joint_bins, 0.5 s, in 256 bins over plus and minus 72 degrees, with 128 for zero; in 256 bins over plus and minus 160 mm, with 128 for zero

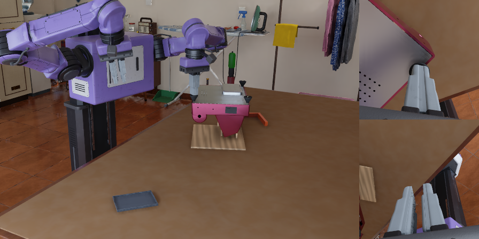R joints 138 65 67 98 0 -134 -60, 428 -295 313, -14 26 -95, -55 -83 -15, 14. L joints 103 20 96 90 -34 -124 -87, 473 12 219, 0 1 -100, -38 -92 -1, 0. Torso joints 642. Base. Camera 1325 -1069 587, -61 72 -33, 76 65 1

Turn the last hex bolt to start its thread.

128 128 128 127 129 127 128 37 110 123 150 127 131 98 47 0 126 128 128 128
